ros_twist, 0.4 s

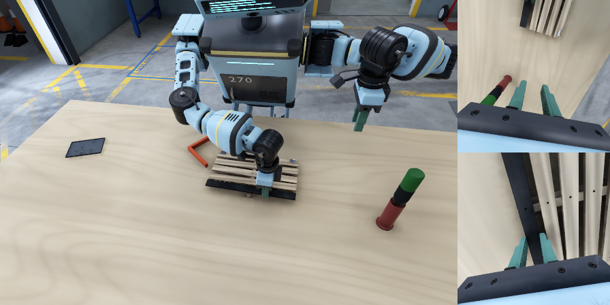R 515 110 34, -1 0 -100, -100 2 1, 25. L 431 342 283, 1 0 -100, -100 -3 -1, 30. Base. Camera 1065 166 767, -68 -21 -70, -23 97 -7

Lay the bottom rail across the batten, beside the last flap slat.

right_twist: {linear: {x: 0.001, y: 0.000, z: -0.014}, angular: {x: 0.00, y: 0.00, z: -0.01}}
right_gripper: {position: 0.000}
left_twist: {linear: {x: 0.000, y: 0.000, z: 0.000}, angular: {x: 0.00, y: 0.00, z: 0.00}}
left_gripper: {position: 0.030}
cmd_vel: {linear: {x: 0.000, y: 0.000}, angular: {z: 0.000}}
